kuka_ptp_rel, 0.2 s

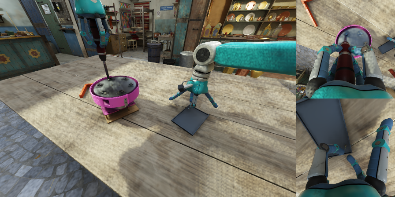R joints 59 22 -59 62 61 -84 56, 531 -139 37, 0 0 -100, 98 -17 0, 12, tips 0 -13 111, 92 0 112, 0 13 111, -96 0 109. L joints 77 47 -58 77 -95 99 7, 548 239 269, 0 0 -100, 79 -61 0, 23, tips 0 18 122, 19 0 122, 0 -18 122, -16 0 122. Torso joints 477. Base. Head 7 37. Camera 163 11 325, 79 10 -60, 13 -99 0

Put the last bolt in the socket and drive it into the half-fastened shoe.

R: GRIP(12.0)
L: PTP_REL {A1 -0.03, A2 -0.03, A3 -0.02, A4 -0.06, A5 -0.03, A6 -0.06, A7 -0.05}
L: GRIP(7.7)
L: SET_middle({middle_x 0.0, middle_y 0.0, middle_z -1.0})
L: SET_ring({ring_x 0.0, ring_y 0.0, ring_z -1.0})
